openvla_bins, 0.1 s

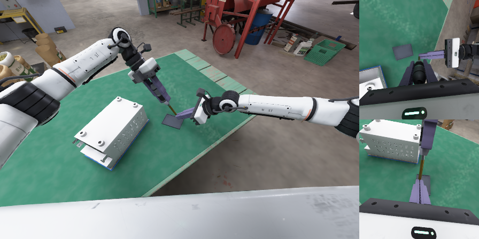R -2 -17 602, -68 18 71, 38 -74 55, 2. L -69 -94 546, 51 65 56, 78 -7 -63, 30. Base. Camera 589, 0 -58 -81

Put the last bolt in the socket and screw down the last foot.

128 128 129 128 128 128 39 128 128 127 128 128 128 0 128 128 128
